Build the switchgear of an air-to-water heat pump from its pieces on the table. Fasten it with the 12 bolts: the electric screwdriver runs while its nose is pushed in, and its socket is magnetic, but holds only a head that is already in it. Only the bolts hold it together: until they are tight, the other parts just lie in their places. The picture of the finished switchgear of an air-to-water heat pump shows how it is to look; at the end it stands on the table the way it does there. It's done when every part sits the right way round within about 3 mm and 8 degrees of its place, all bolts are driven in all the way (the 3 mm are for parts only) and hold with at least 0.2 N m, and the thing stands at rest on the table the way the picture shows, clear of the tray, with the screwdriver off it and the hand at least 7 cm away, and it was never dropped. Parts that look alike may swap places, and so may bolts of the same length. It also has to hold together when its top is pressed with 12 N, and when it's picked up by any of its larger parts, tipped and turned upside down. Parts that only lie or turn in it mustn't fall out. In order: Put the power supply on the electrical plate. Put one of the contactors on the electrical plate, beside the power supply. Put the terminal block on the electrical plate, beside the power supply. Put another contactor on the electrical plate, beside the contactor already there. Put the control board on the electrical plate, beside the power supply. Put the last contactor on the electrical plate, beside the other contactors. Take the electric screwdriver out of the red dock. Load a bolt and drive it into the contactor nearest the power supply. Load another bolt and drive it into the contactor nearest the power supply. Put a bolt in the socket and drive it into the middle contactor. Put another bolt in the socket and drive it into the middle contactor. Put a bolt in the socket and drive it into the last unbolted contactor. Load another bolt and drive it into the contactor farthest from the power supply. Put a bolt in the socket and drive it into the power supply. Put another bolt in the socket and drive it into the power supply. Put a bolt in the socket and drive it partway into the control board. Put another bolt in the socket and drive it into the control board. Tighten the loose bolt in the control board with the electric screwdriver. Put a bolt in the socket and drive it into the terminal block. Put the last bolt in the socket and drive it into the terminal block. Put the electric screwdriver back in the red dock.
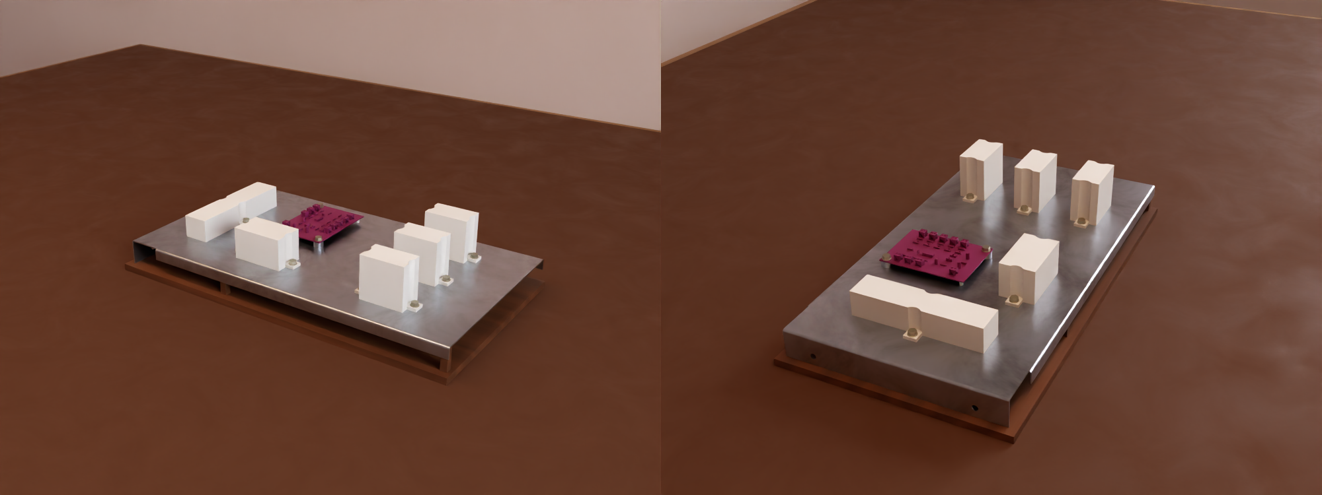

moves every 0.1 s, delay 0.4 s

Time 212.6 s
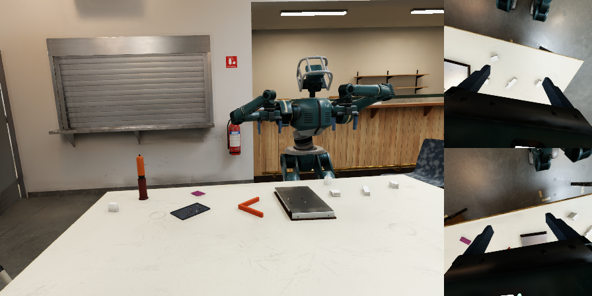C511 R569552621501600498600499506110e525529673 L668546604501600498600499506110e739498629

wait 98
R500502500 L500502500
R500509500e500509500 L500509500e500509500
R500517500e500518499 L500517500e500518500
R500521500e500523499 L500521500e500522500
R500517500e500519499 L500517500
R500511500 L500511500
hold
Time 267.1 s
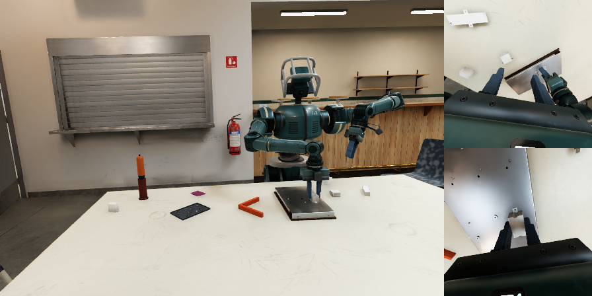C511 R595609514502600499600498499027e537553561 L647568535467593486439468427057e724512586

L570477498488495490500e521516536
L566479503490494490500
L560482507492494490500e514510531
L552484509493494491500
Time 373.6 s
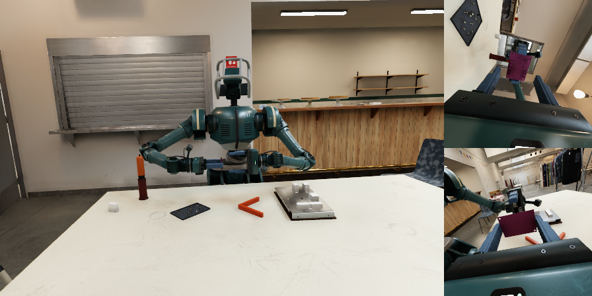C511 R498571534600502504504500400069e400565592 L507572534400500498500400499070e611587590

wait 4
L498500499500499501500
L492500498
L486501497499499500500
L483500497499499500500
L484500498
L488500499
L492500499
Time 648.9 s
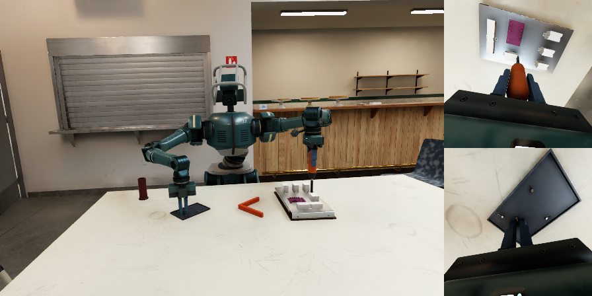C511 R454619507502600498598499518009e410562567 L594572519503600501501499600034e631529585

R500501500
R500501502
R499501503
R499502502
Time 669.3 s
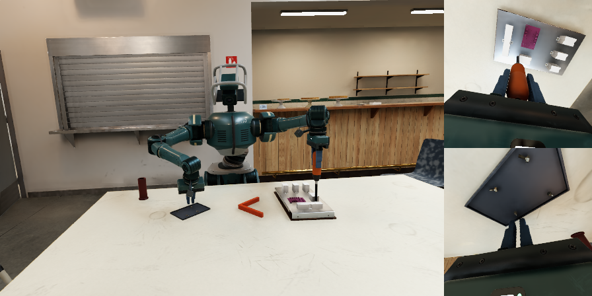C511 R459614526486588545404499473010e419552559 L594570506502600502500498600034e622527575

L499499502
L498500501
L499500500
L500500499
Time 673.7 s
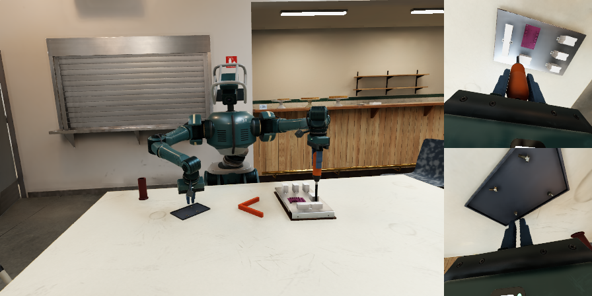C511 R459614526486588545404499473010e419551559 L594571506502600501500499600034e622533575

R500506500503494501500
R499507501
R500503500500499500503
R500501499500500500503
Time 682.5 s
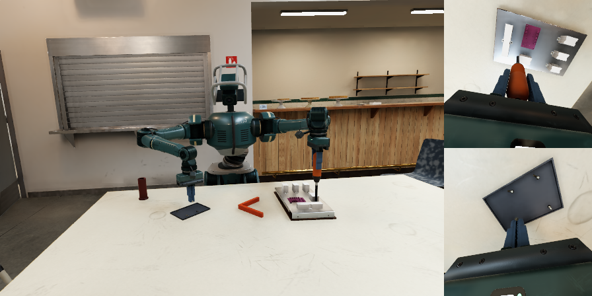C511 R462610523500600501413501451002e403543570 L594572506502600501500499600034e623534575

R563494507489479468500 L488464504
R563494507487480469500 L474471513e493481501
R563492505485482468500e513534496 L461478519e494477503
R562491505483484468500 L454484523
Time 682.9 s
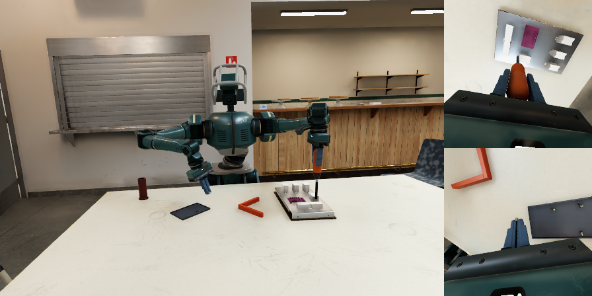C511 R484603525534594503435526428002e404546569 L594566506502600501500499600034e622531574

R560489505481487468500 L451485525e491484498
R558491506480489469500 L450487526e489480499
R554491505481492472500 L450486526
R546494504485495478500 L452485524
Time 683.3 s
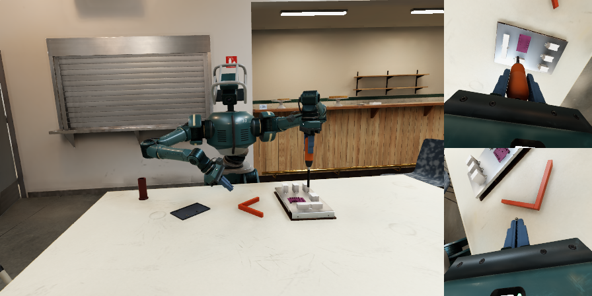C511 R511600527571570504474532409002e409559568 L584555510502600501500499600034e619523574

R537497503489497484500 L456487522
R527500502493499491500 L463491519
R520502502497500496500 L472497516e488492497
R511502501 L484505510
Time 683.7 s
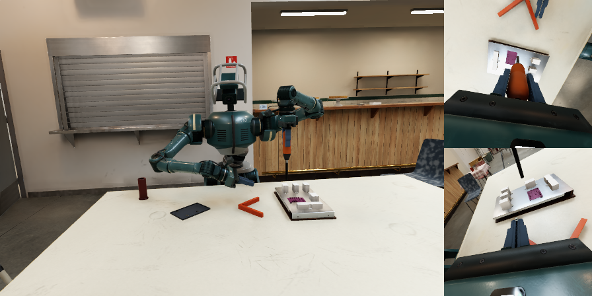C511 R535595530594534504500512401002e420577568 L563549520502600501500499600034e614515573

L493511505
L498509501
hold
hold
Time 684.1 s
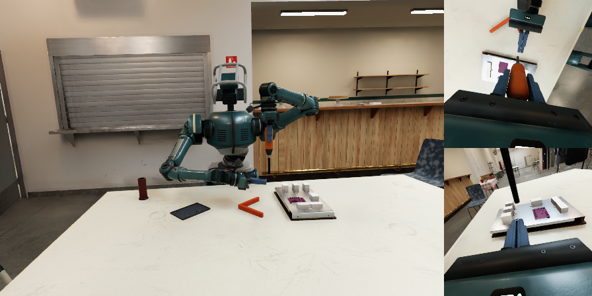C511 R548595531598519504504500400002e431587570 L547545529503600501500499600034e608511571

hold
hold
hold
hold
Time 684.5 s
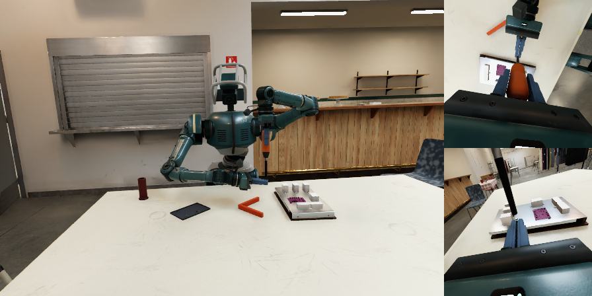C511 R549595531598519504504500400002e431588569 L545549530502600501500499600034e608512570

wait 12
L501501501
L503505501
L504508501
R500499500 L503507501
L501506501
L500506500
L500507500
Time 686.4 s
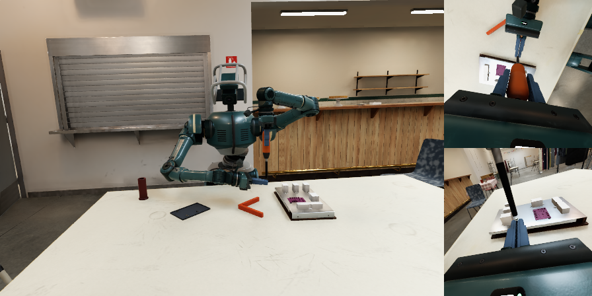C511 R549595531598519504504500400002e431588569 L546550530502600501500499600034e608513570

L501508500
L500507500
hold
L499505500
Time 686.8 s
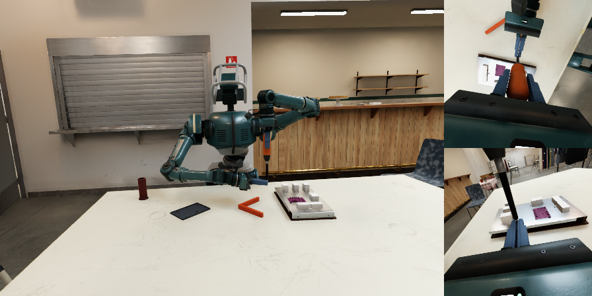C511 R549596531598520504504501400002e431587569 L547553530502600501500499600034e610514570

L500504500
hold
L500503501
L499502502
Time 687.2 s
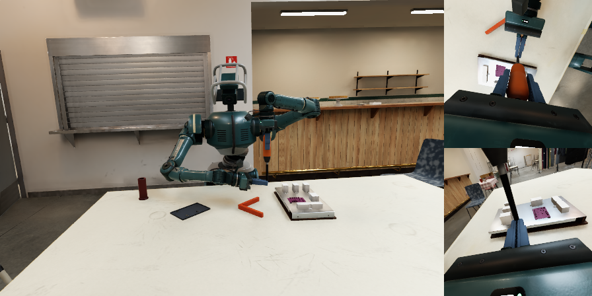C511 R549596531598520504504500400002e431587569 L547554530502600501500499600034e610515570

L499498501
L499496501
hold
hold
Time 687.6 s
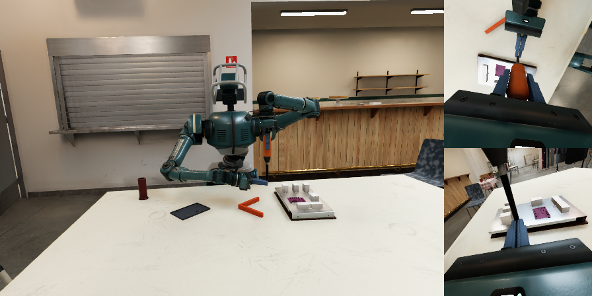C511 R549596531598520504504500400002e431587569 L547554530503600501499499600034e609515570

L499501500
hold
hold
hold
hold
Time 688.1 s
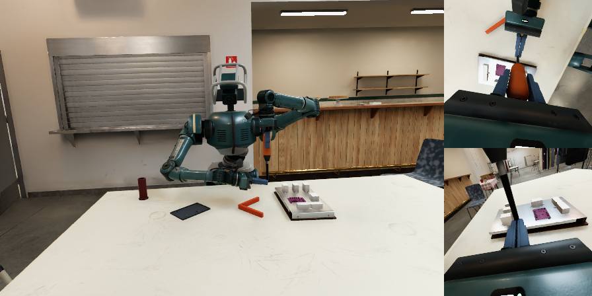C511 R549595531598519504504500400002e431587569 L547553530503600501500499600034e609514570

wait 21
R500499500500500499515
R500500500500500499508
hold
R500499500500500500500
hold
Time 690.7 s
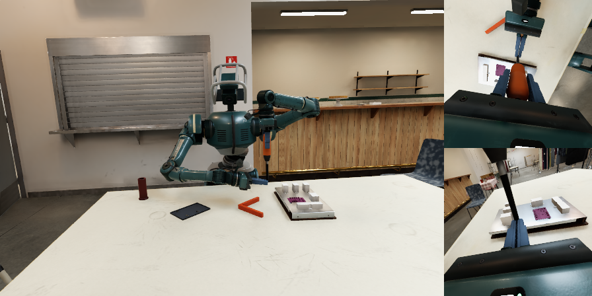C511 R549595531598519504504500400002e431587569 L546553530503600501500499600034e609514570

hold
hold
hold
hold
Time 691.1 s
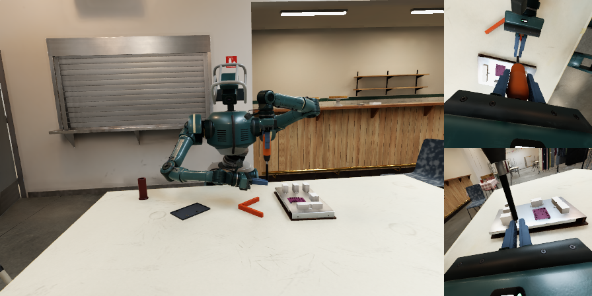C511 R549595531598519504504500400009e431588570 L546553530503600502500498600034e609514570

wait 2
L500495500
L501488499
R494500500 L509485497
R485500500 L521489493
R478501498505501503500 L534494489
R474503496513503506500 L544497486
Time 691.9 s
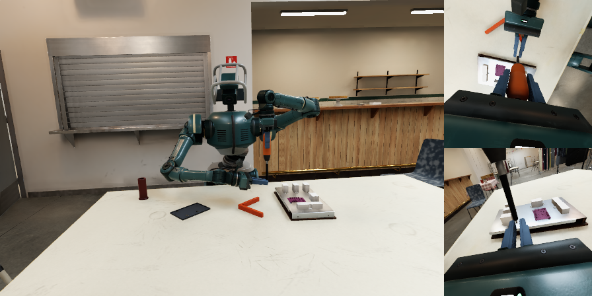C511 R549595531598519504504500400010e431587569 L546552530502600501500499600034e609514570

R471504493523506511500 L550498483e520504514
R468506490532509515500 L551499481
R466507488538513518500 L547502483
R465509486541517520500 L540507487
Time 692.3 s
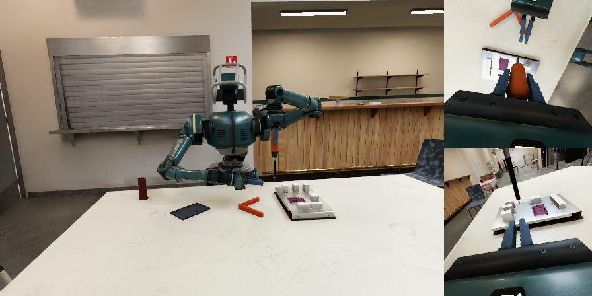C511 R542595530598521504503505400010e427586571 L557548527502600501500499600034e613514573

R464509486540520520500 L528515492
R464508485539523520500 L515522496
R464508486538525520500 L505527499
R463508486536528520500e495463494 L501529500
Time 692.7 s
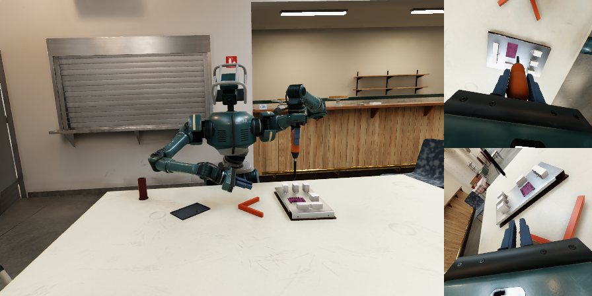C511 R528598526591541504482549415010e417574568 L577549520502600501500499600034e620517578

R462508486533531520500 L500527500
R462506485532533520500 L499523500500501500500
R462506486529535520500 L499514500
R462507486527537520500 L500505500
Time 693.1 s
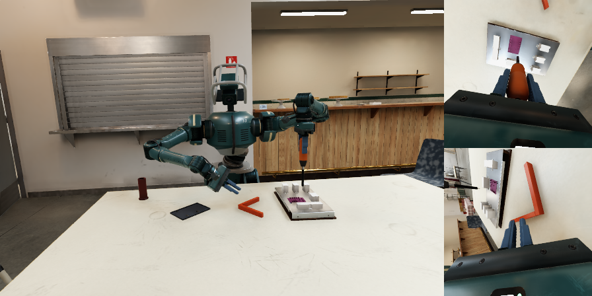C511 R513602520577564505442573464010e412558565 L583559518502600501500499600034e624522580

R462507485524539520500
R462506485521540520500
R462505486518541519500
R462504486515543519500
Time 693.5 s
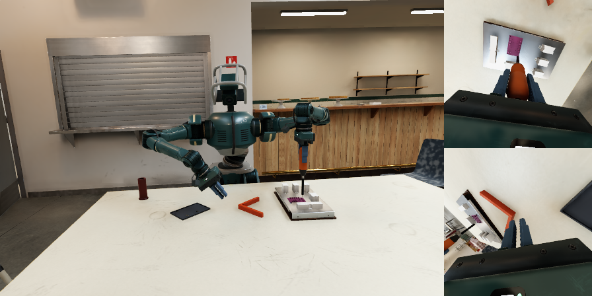C511 R497605513557582505421554529010e412545563 L583568518502600501501499600034e626526580

R462504486512545520500
R463504487509544519500
R466505488506540517500e513486494
R470508489503536515500
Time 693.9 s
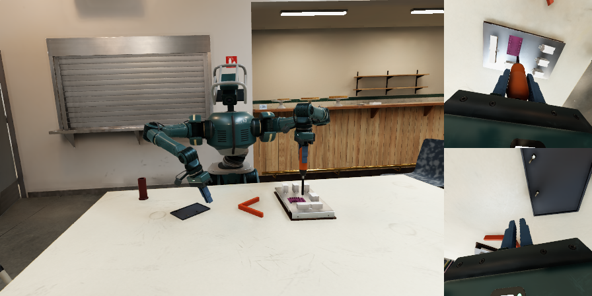C511 R480607507534594504445517582010e414536562 L583568518502600501501499600034e626526580

R480512492501525511500
R490517496500513505500
R496514499500505502500
hold
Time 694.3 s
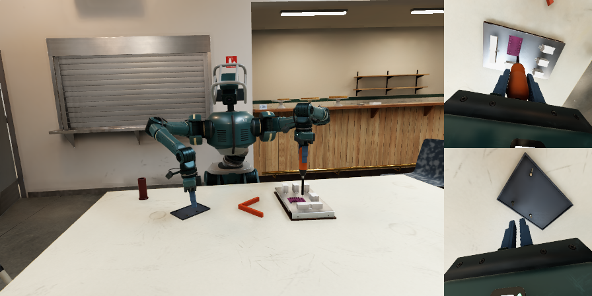C511 R465609501510600501502498600010e419530560 L583567518502600501501499600034e626526580

R500501500
hold
hold
hold
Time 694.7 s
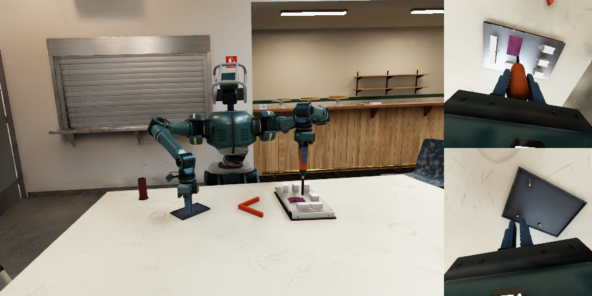C511 R461615500502600501520499598010e422530558 L583568518502600501501499600034e626525580

hold
hold
hold
hold
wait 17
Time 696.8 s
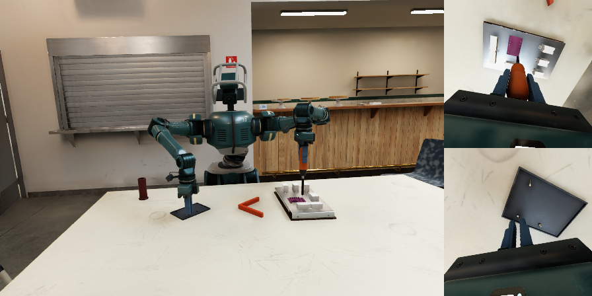C511 R461615500502600501520499598010e422531557 L583567518502600501501499600034e626525580

hold
L499500500
L498501500
L498502500
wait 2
L500499500
hold
L500500500
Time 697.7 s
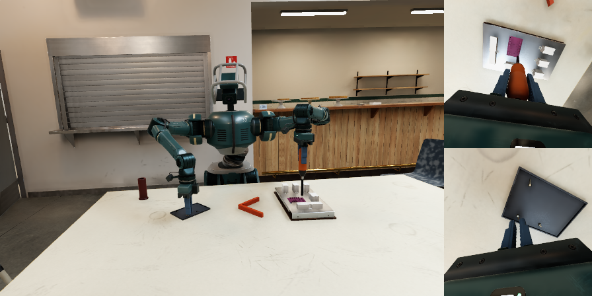C511 R461615500502600501520499598010e423531557 L583568518502600501501499600034e626526580

hold
hold
L500500500
hold
L500499500
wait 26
L500498501
L500497501
hold
L501498500
hold
hold
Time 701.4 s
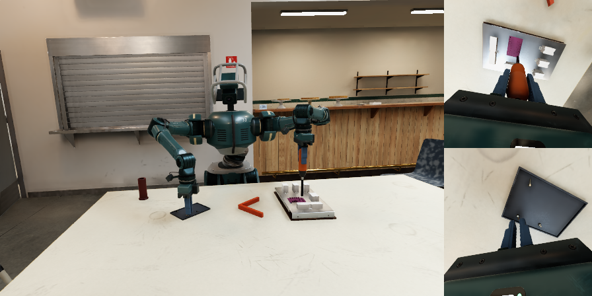C511 R461615500502600501520499598010e423531557 L583569518502600501501499600034e626526580

hold
hold
L499500500
hold
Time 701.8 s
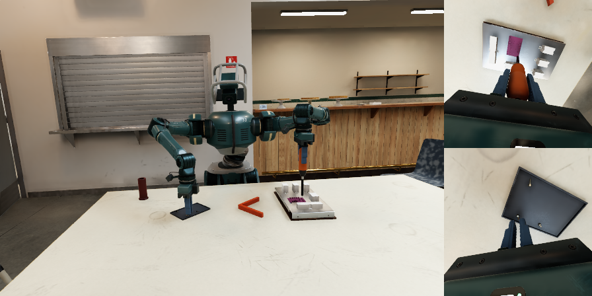C511 R461615500502600501520499598010e423531557 L583568518502600501501499600034e626526580

L500500500
hold
L500500501
L500501501
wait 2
L500500500
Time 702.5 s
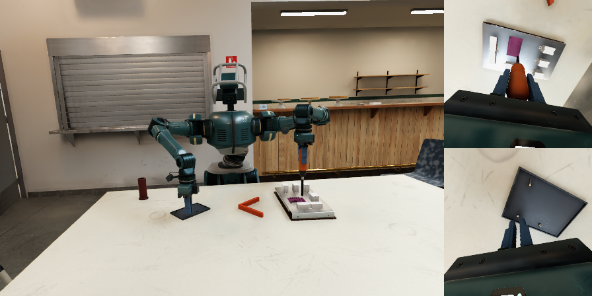C511 R461615500502600501520499598010e423531557 L583569518502600501501499600034e626526580

hold
hold
hold
hold
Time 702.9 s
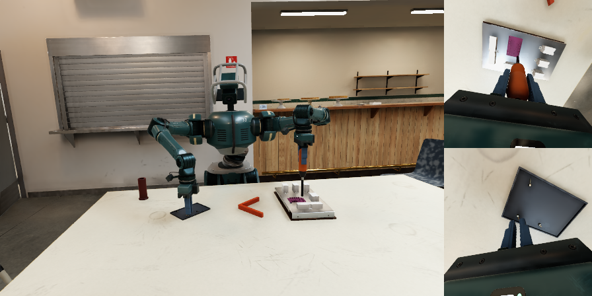C511 R461615500502600501520499598010e423531557 L583569518502600501501499600034e626526580

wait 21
L500500500
L499501500
L499502500
hold
hold
hold
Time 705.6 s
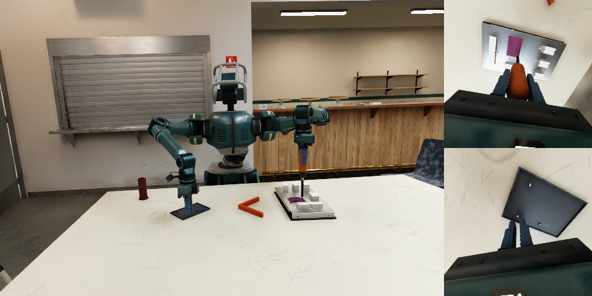C511 R461615500502600501520499598010e423531557 L583570518502600501501499600034e626526580

L500500500
L501500500
L501500501
L500500501
L498500501
L498501500
L499501498
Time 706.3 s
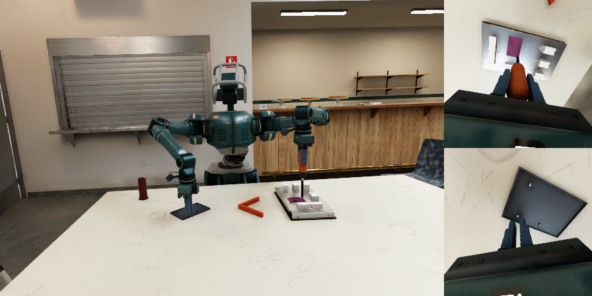C511 R461615500502600501520499598010e423531557 L583570518502600501501499600034e626526580

L501500498
L502500500
L502500502
L500501503
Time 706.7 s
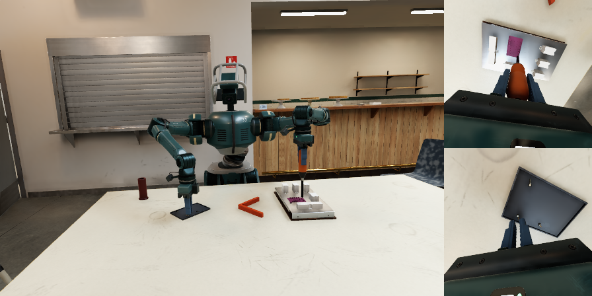C511 R461615500502600501520499598010e423531557 L583570518503600501501499600034e626526580

L498501502
L497500500
L497500497
hold
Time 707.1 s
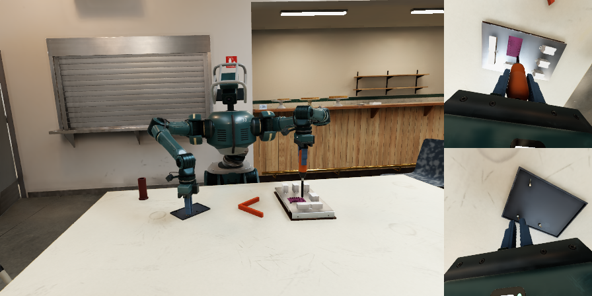C511 R461615500502600501520499598010e422531557 L583570518502600501501499600034e627527580

hold
hold
hold
hold
